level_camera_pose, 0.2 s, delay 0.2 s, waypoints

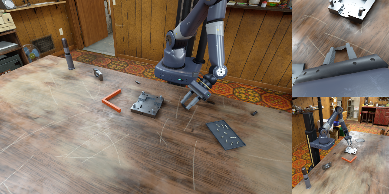R 213 540 663, -65 71 -29, -42 -1 91, 38. Base. Camera 1318, 1 60 80, 100 -2 0
R553635416435571471458499591038 B500500500

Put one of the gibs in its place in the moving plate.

R550629416440576474456496590028
